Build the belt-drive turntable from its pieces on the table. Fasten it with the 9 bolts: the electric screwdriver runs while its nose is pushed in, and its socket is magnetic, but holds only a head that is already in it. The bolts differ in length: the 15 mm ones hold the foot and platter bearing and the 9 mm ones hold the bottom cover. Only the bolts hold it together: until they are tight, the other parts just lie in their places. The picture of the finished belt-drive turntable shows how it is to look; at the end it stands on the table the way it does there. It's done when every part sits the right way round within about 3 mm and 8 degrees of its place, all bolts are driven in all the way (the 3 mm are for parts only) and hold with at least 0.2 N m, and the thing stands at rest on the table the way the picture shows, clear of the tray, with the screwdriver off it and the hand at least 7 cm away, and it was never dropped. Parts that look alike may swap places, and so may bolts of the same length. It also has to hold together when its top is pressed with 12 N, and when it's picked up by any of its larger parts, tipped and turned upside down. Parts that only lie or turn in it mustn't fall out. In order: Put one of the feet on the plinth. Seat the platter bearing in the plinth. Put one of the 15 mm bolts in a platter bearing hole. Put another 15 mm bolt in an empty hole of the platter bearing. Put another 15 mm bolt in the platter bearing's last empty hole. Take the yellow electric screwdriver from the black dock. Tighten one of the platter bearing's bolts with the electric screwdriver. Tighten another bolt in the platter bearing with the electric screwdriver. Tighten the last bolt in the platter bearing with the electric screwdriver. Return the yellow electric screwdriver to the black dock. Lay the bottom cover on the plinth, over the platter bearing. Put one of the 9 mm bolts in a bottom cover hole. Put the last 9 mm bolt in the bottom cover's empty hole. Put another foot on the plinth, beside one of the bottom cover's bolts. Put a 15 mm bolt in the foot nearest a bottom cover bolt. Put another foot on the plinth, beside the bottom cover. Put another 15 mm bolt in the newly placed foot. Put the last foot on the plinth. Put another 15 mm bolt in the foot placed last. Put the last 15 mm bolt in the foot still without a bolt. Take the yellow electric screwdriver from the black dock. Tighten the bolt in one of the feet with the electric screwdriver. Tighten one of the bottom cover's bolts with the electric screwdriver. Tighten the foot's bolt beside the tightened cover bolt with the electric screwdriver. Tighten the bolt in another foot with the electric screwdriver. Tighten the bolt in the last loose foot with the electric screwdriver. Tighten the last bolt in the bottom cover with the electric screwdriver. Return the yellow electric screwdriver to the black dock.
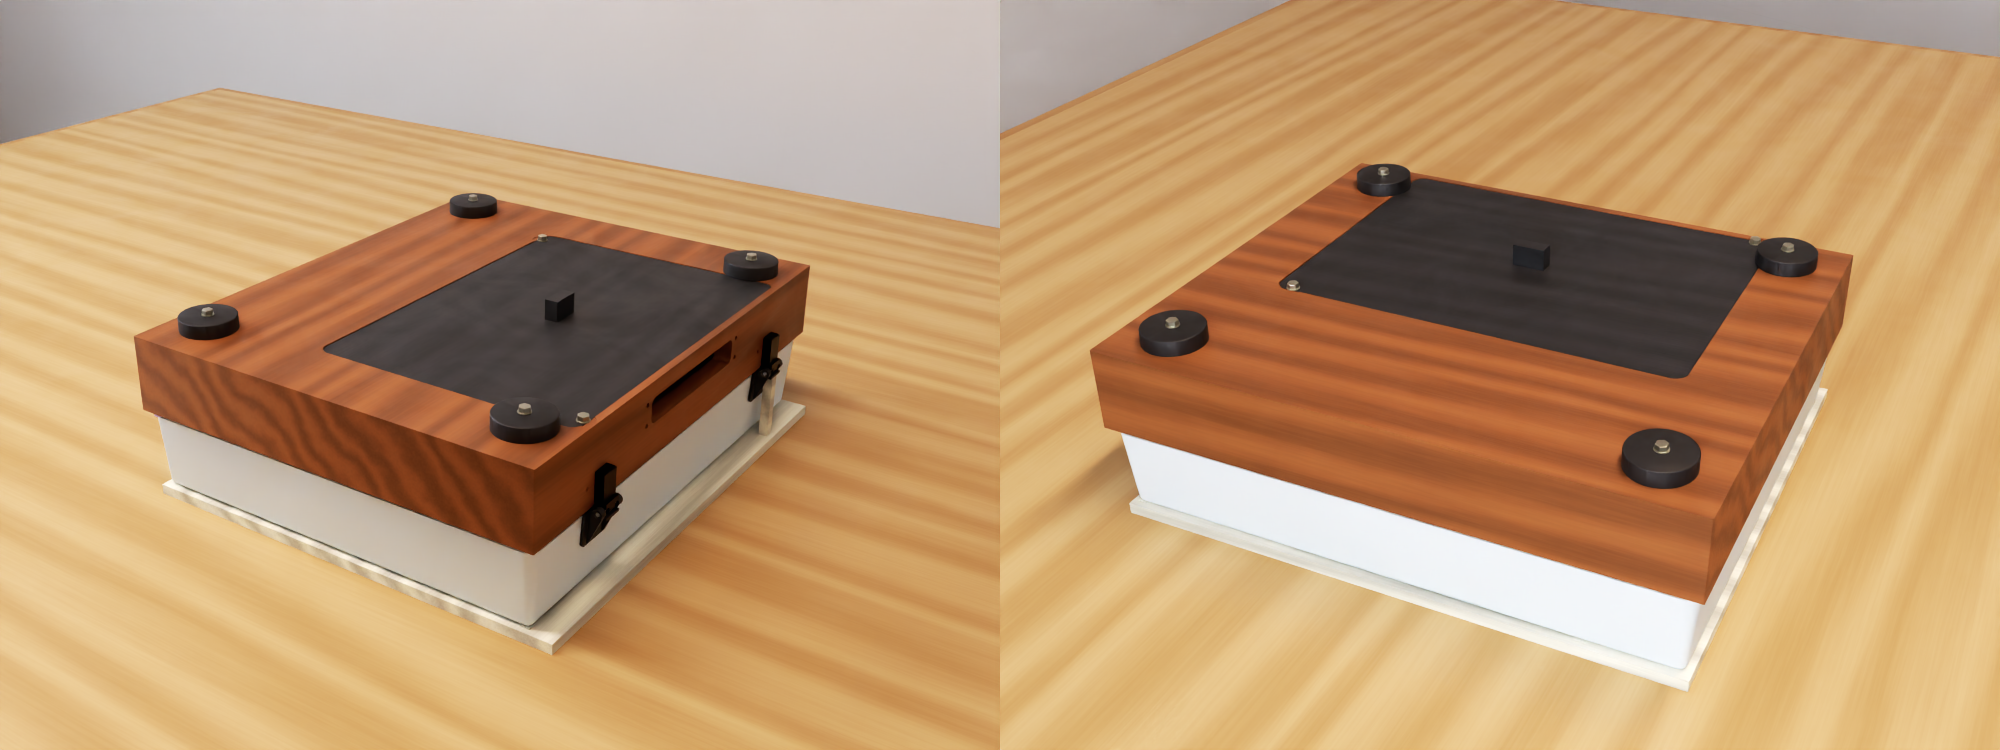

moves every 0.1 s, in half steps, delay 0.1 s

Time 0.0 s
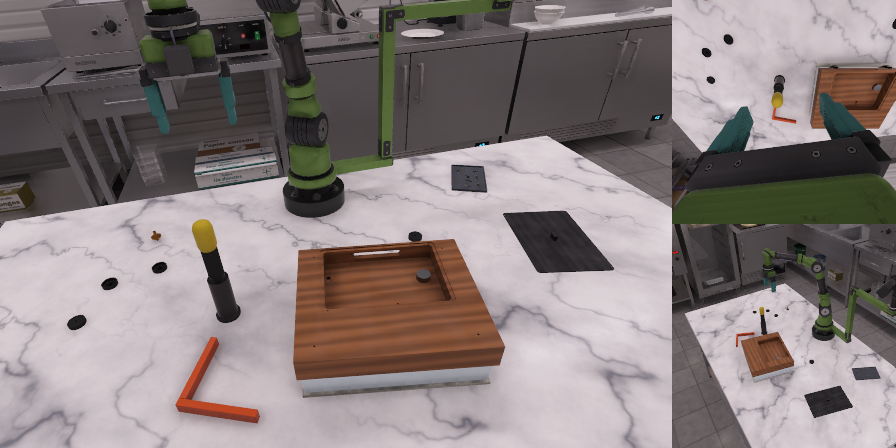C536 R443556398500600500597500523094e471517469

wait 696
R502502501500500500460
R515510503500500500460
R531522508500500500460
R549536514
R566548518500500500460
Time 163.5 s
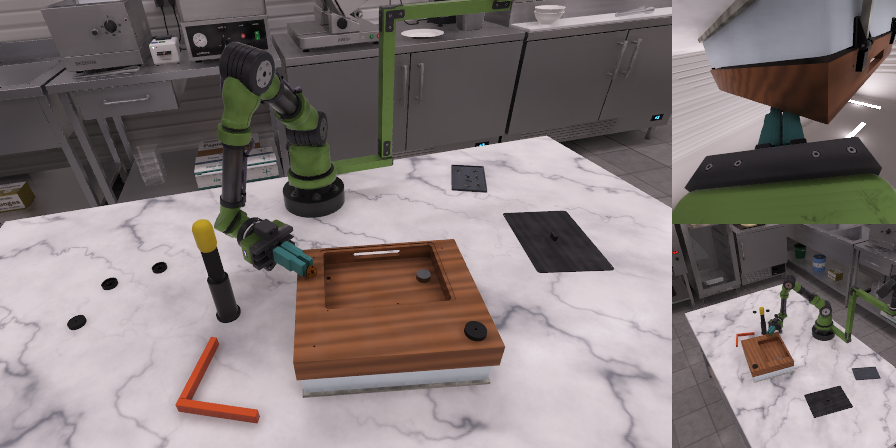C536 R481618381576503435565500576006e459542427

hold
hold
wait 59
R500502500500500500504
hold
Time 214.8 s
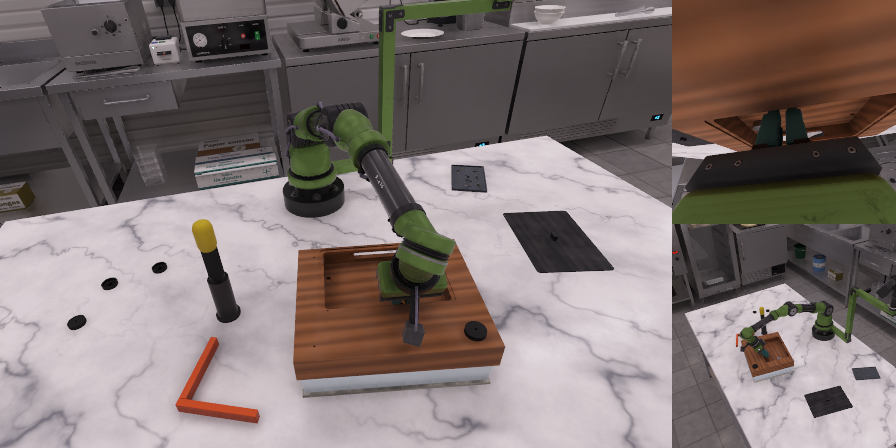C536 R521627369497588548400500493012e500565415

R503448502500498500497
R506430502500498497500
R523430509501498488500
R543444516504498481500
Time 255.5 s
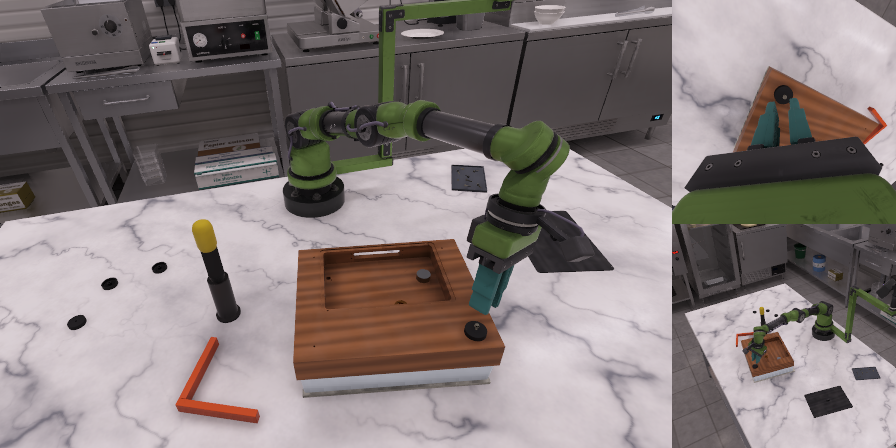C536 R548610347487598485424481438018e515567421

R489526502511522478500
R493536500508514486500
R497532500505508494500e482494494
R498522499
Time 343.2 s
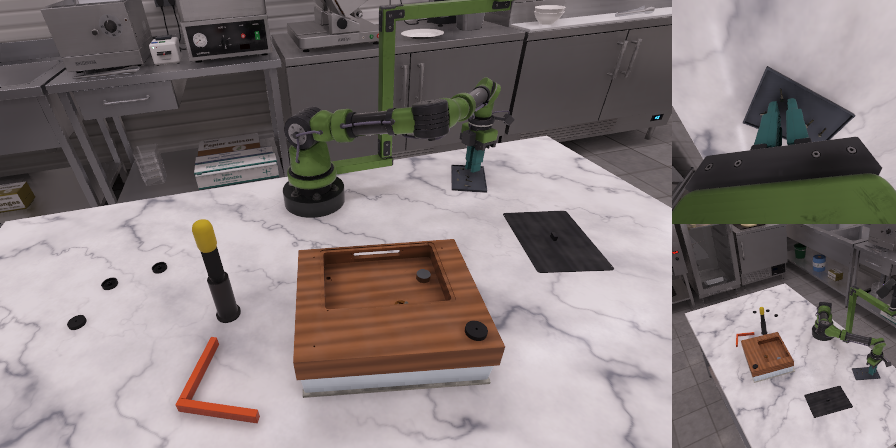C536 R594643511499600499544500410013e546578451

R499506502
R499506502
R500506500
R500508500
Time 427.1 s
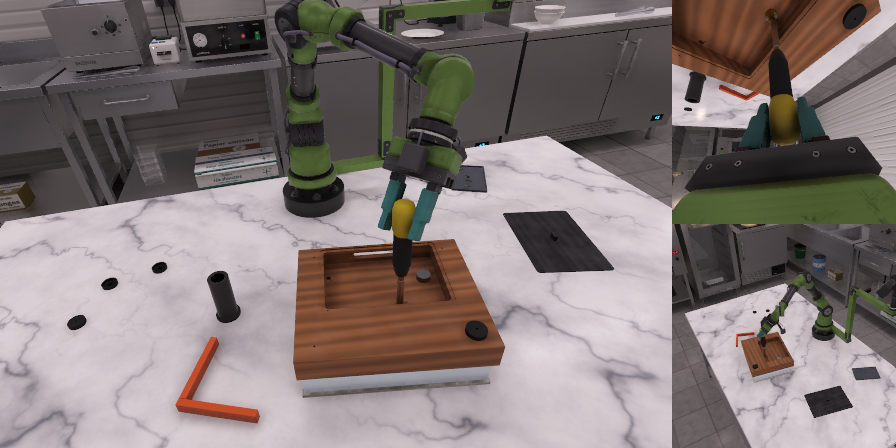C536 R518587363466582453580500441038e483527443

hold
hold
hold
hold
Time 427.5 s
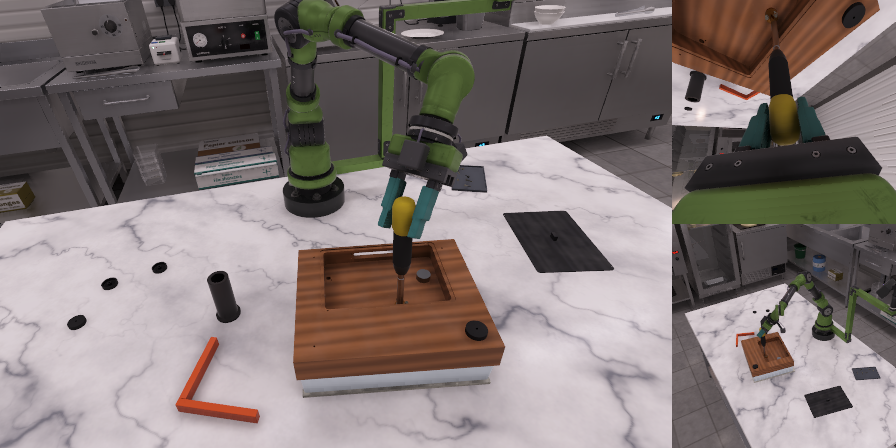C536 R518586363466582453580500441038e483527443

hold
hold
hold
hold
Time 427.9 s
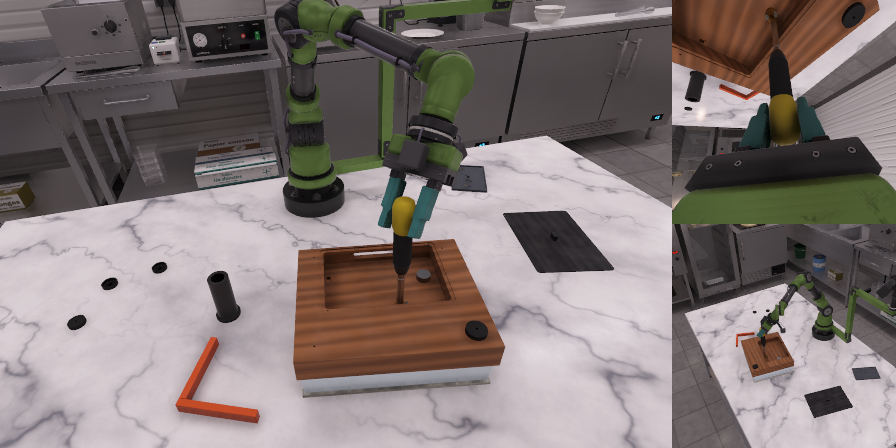C536 R518586363466582453580500441038e483527443

hold
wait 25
R502490501
R502478501
R508470506
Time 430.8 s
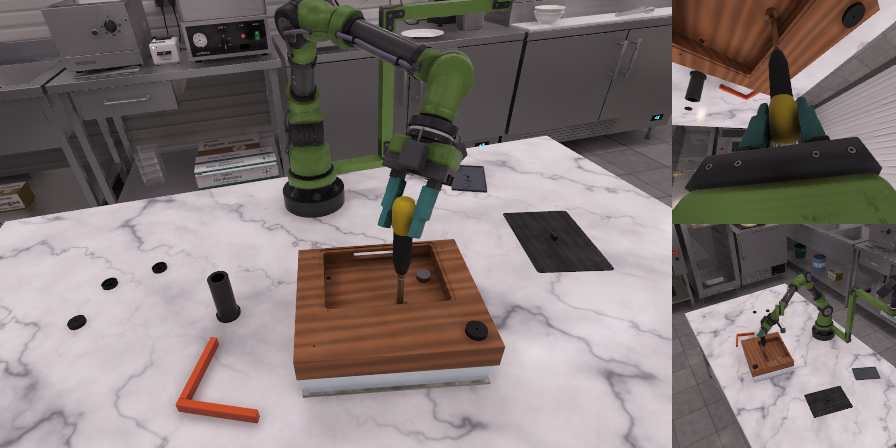C536 R518586363466582453580500441038e483526443

R516472512502500501500
R519482511
R512496504
R506502499
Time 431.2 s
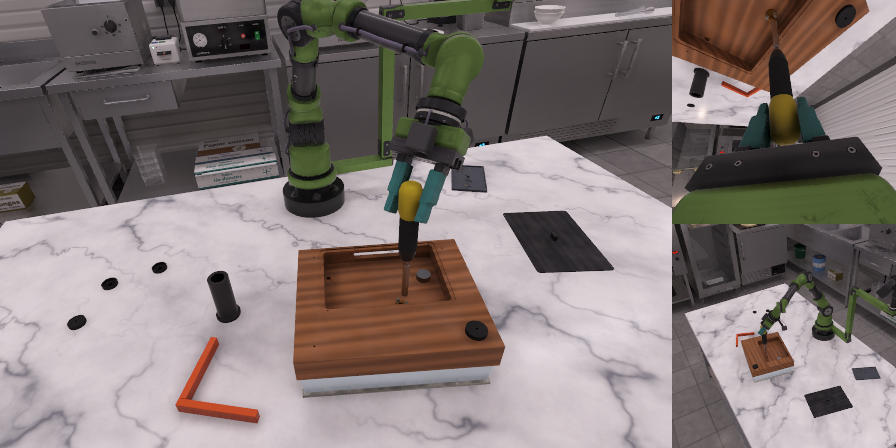C536 R521581365465582454580501441038e485526444

hold
hold
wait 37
R500502500
R500506497
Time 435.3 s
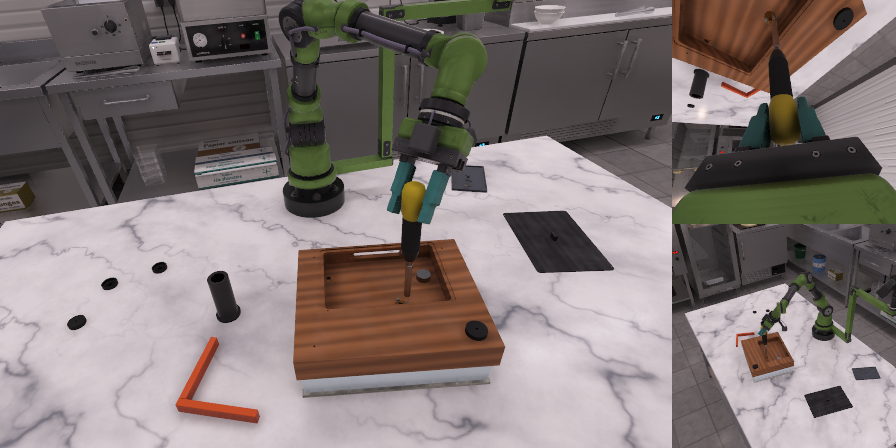C536 R522581364465582454580501441038e485526444

R500510497
R501510498
R500510500
R500508500
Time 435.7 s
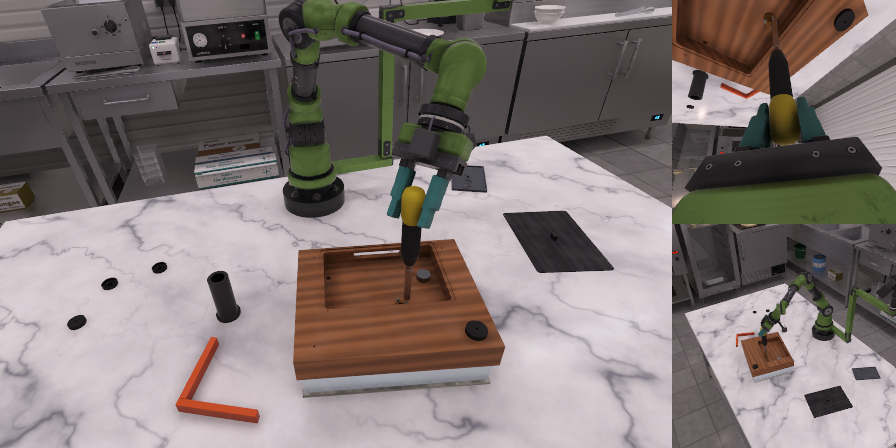C536 R522583364465582454580501441038e485527443

R498506499
hold
R500502500
R500502500
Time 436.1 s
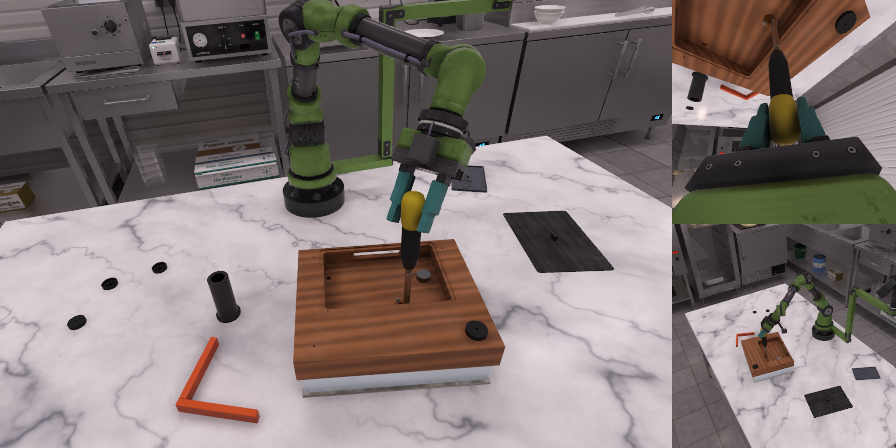C536 R521585364465582454580501441038e485527443

R500502500
R500502500
hold
hold
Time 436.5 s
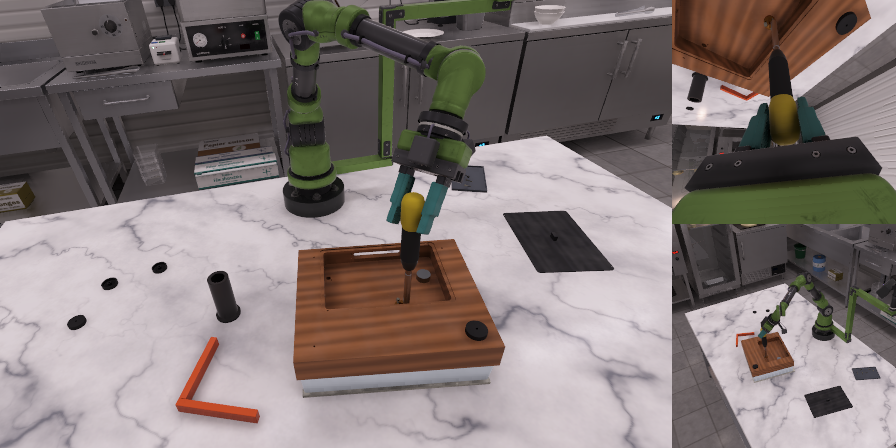C536 R521585364465582454580501441038e485527442

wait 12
R500502500
hold
R500506500
R500508500
R500510500
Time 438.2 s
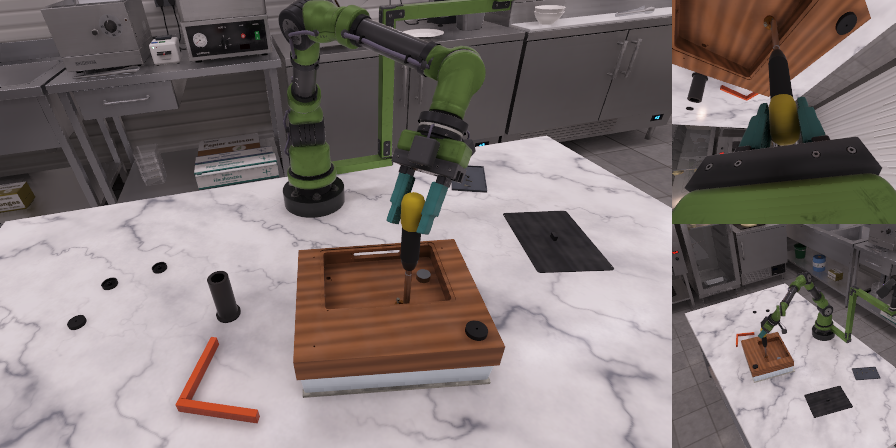C536 R521586364465582454580501441038e485527442

R500510500
hold
R500508500
hold
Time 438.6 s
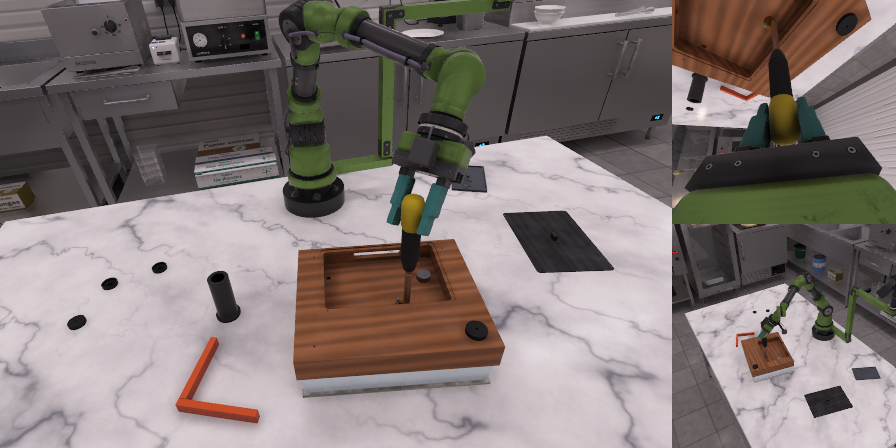C536 R522586364465582454580501441038e485527442

R499508502
hold
R500508503
hold
hold
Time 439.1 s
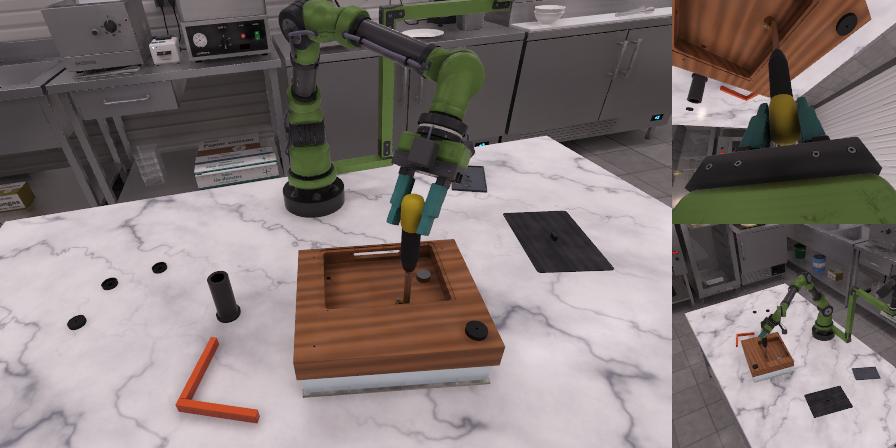C536 R521586364465582454580500441038e485527443

R499510502
hold
R500510500
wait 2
R499510502
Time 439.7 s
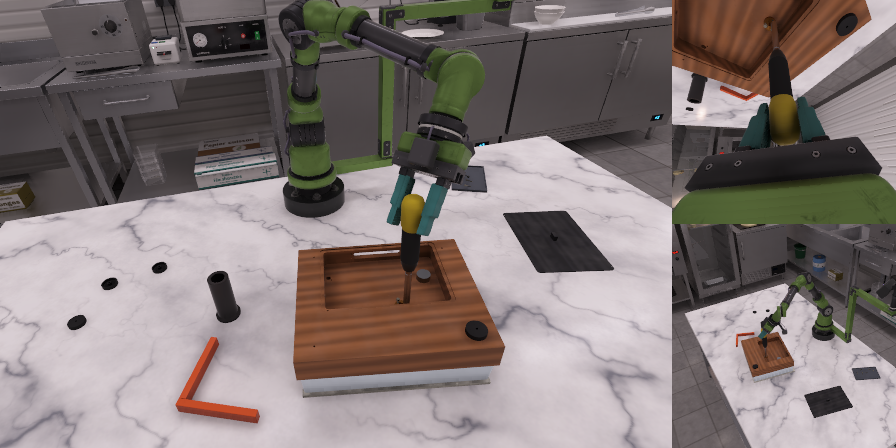C536 R522586364465581454580500441038e485527443

hold
R499510502
hold
hold
R499512502
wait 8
R500514500
hold
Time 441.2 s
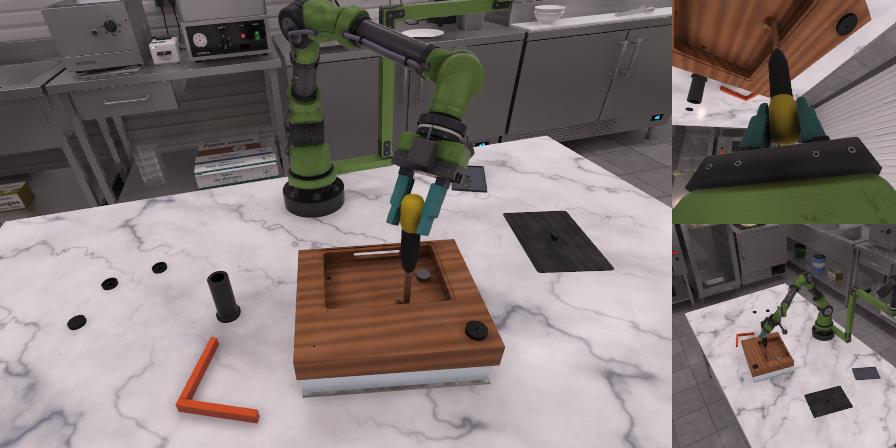C536 R521586364465581453580500441038e485527443

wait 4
R500516500
hold
R499516502
hold
R500518500
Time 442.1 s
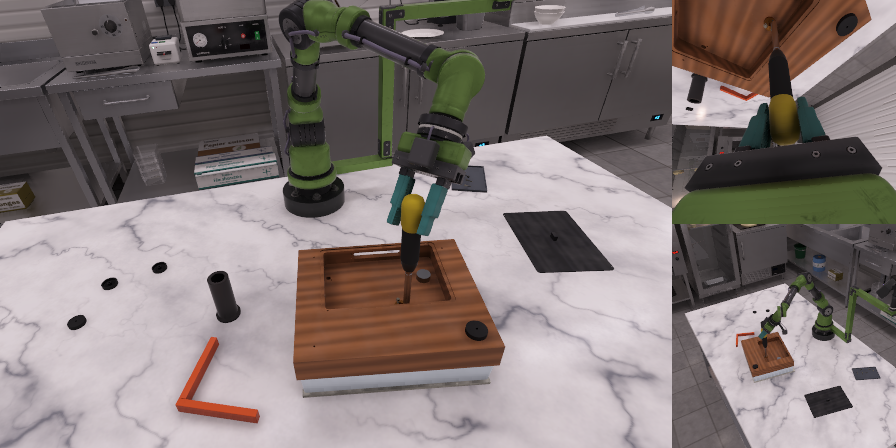C536 R522586364465581453580500441038e485527443

hold
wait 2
R497520500
hold
hold
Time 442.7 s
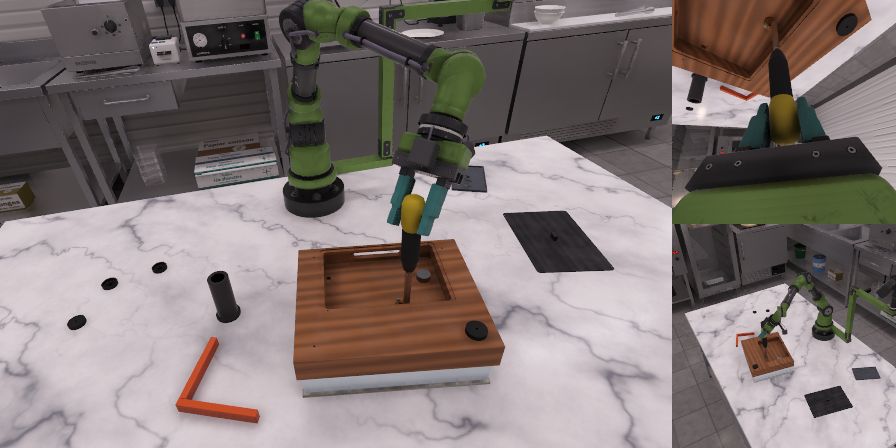C536 R522586364465581453580500441038e485527443

hold
hold
hold
R499522502
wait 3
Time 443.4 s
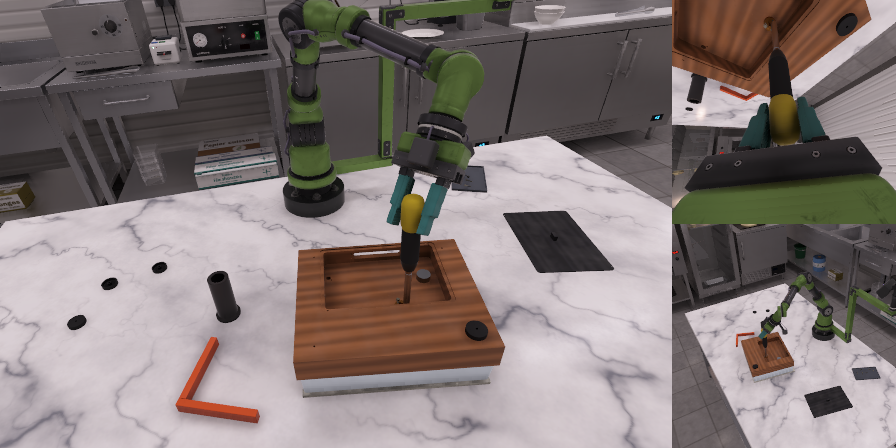C536 R522586364465581453580500441038e485527443

hold
hold
R500524500
hold
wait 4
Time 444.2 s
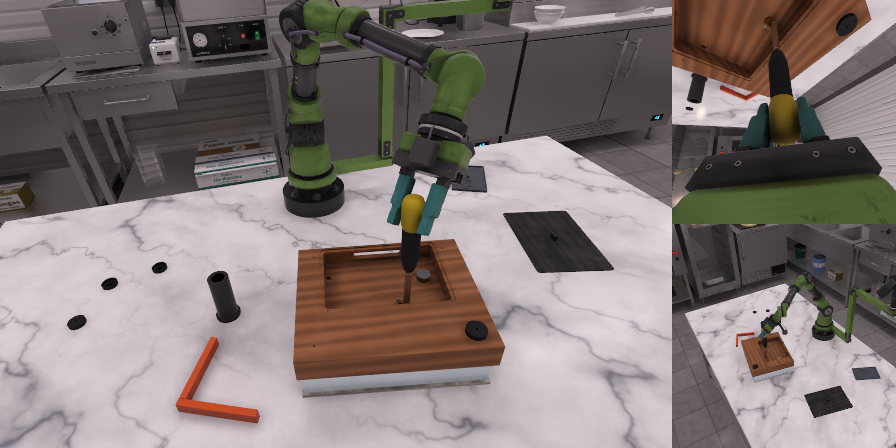C536 R522586364465581453580500441038e485527443

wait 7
R499518502
R499512502
R499506502
R497498500
R499498502
hold
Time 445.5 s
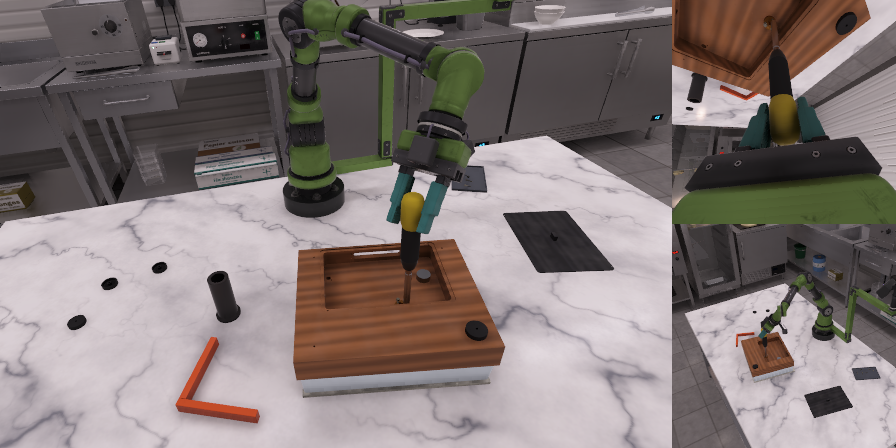C536 R521585364466581453580500441038e485527443

hold
hold
hold
hold
hold
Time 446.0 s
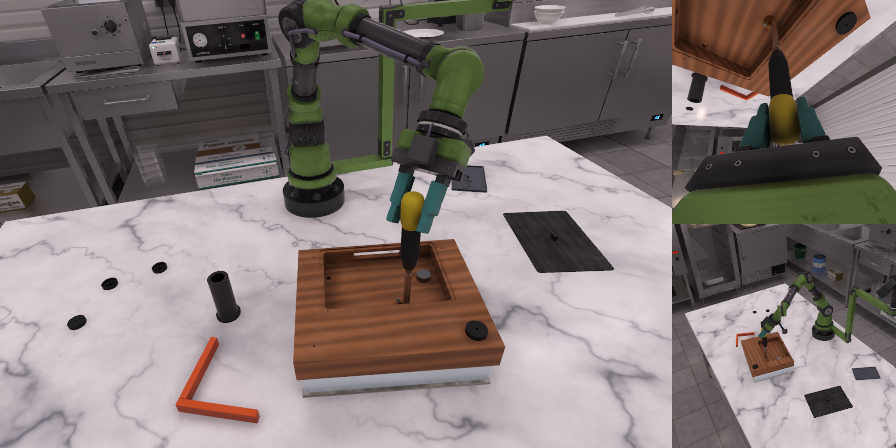C536 R521586365466582453580500441038e485527443

hold
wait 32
R500494500
R500484500
R500474500
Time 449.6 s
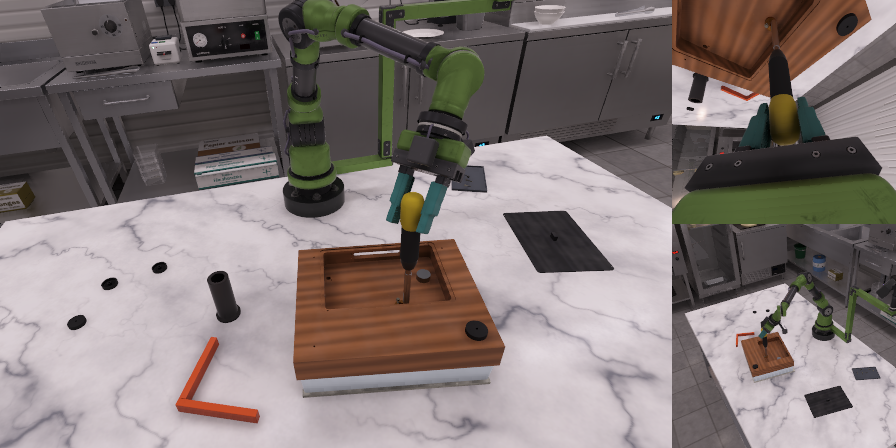C536 R521585365465582454580501441038e485527443

R500470503
R500478500
hold
R501498498
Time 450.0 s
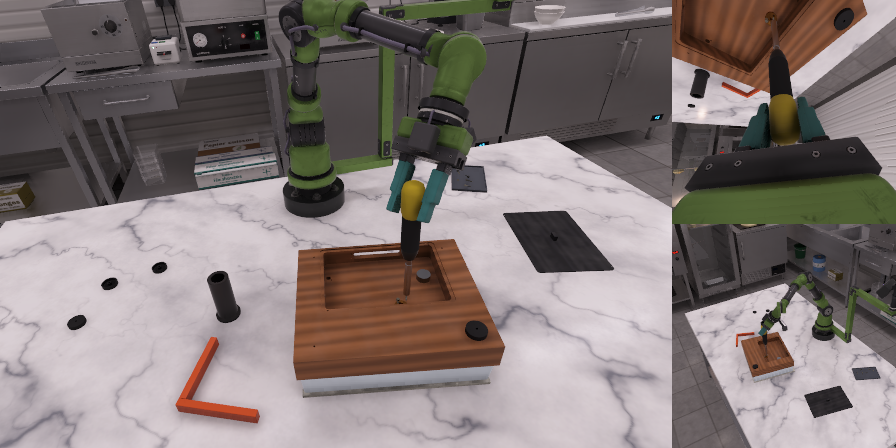C536 R521581365466582454580501441038e485526444

hold
hold
hold
hold
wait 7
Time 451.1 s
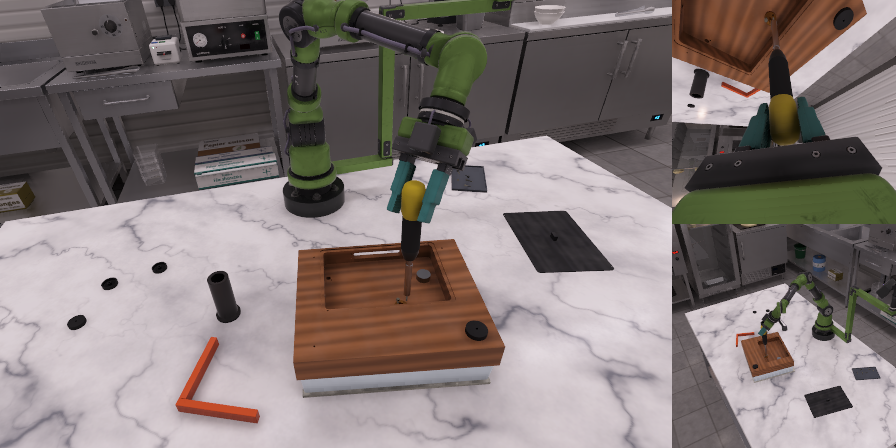C536 R522581365465582454580501441038e485526444

hold
hold
hold
hold
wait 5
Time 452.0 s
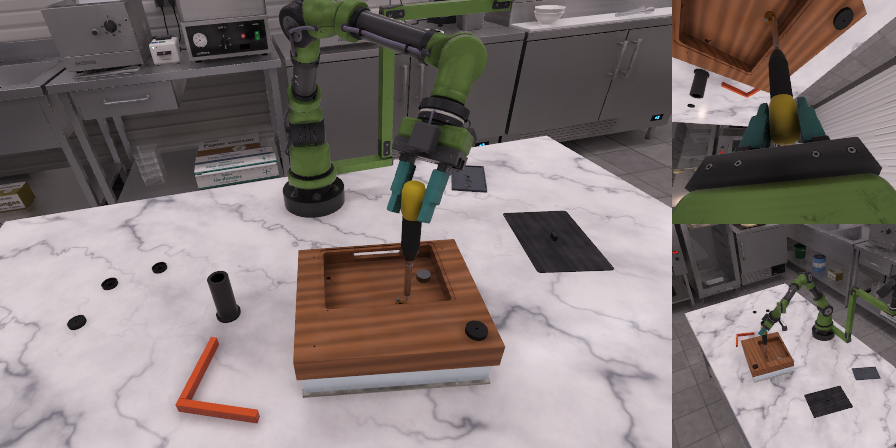C536 R522581365465582454580501441038e485526444

hold
hold
hold
hold
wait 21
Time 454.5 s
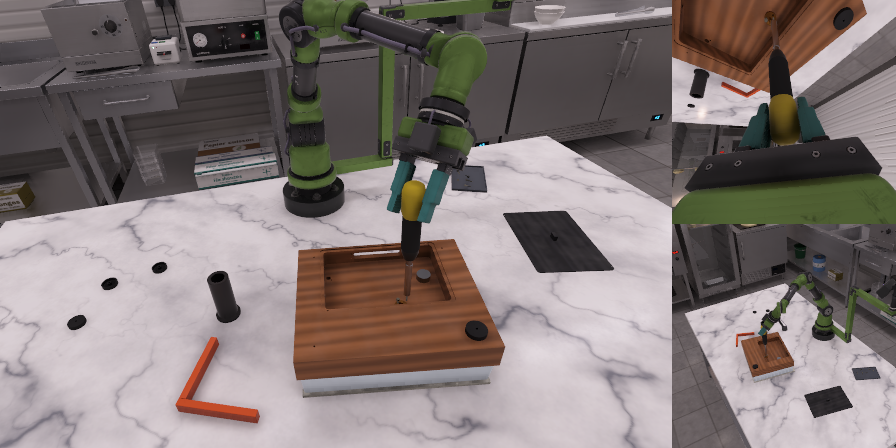C536 R522581365465582454580501441038e485526444

hold
hold
hold
hold
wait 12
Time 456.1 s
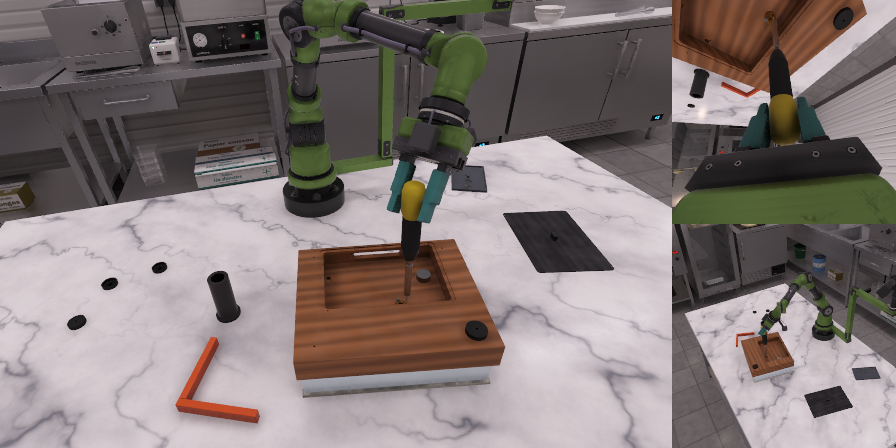C536 R522581365465582454580501441038e485526444

hold
hold
hold
hold
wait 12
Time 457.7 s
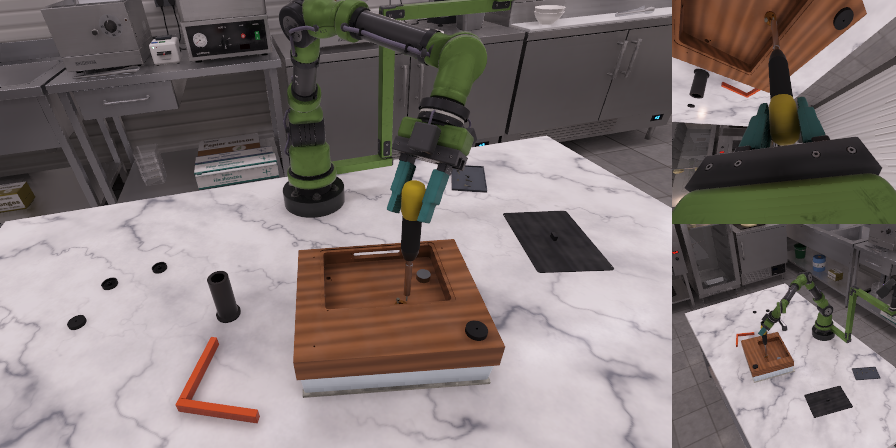C536 R522581365465582454580501441038e485526444

hold
hold
hold
hold
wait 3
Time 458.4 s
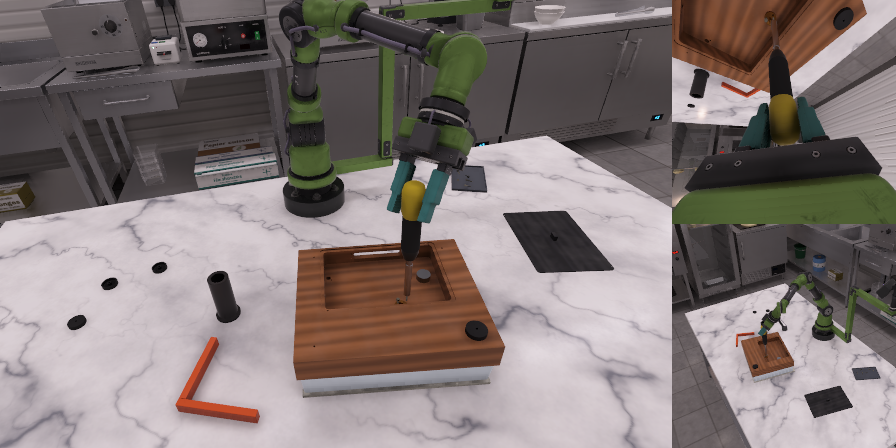C536 R522581365465582454580501441038e485526444

hold
hold
hold
hold
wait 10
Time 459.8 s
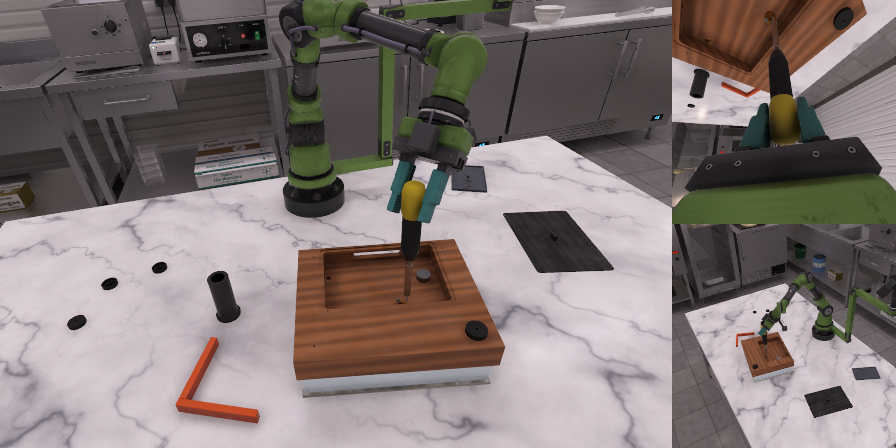C536 R522581365465582454580501441038e485526444

hold
hold
hold
hold
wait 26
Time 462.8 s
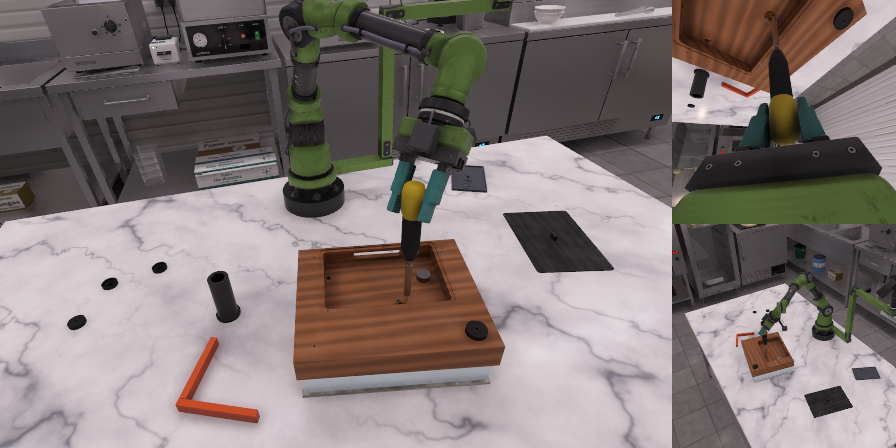C536 R522581365465582454580501441038e485526444

hold
hold
hold
hold
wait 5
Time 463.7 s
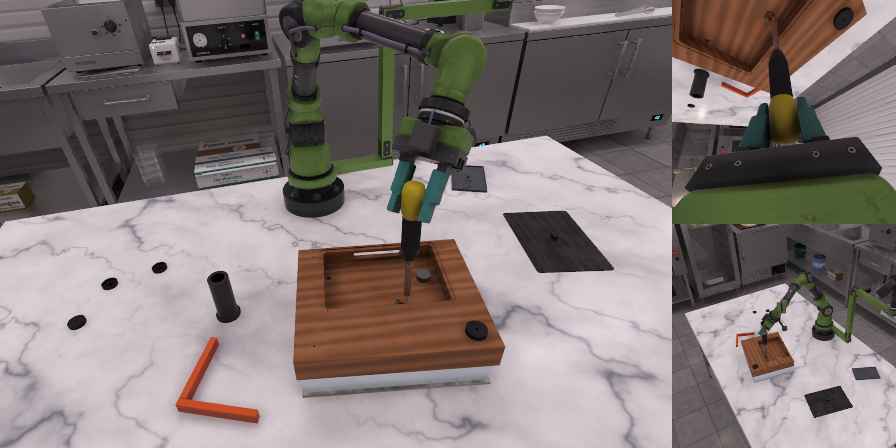C536 R522581365465582454580501441038e485526444

hold
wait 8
R500500500
R498502499
R498506499
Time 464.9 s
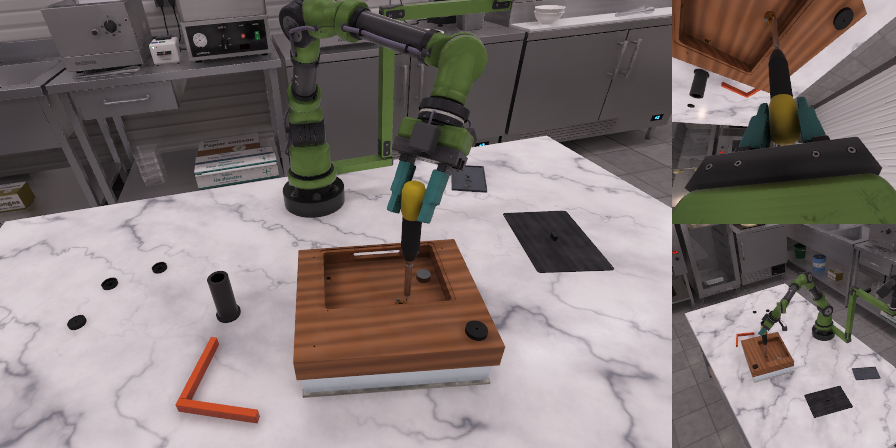C536 R522581365465582454580501441038e485526444

R498506499
R500506500
R500506500
R500506500
